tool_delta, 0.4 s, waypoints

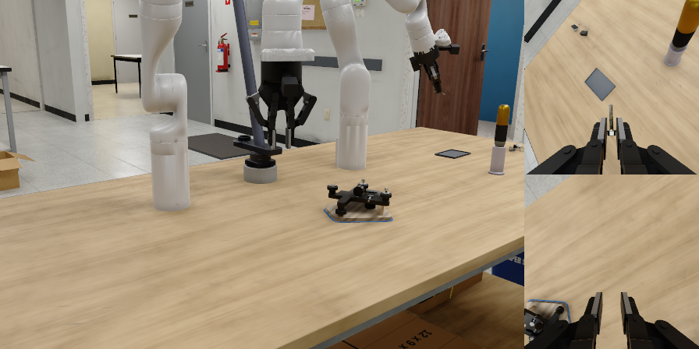R 35 188 982, 0 100 0, -99 0 -14, 22. L 564 167 1729, 43 86 28, -6 34 -94, 10. Camera 1189, 0 26 97, 100 0 0

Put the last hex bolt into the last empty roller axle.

L463598382506479539490
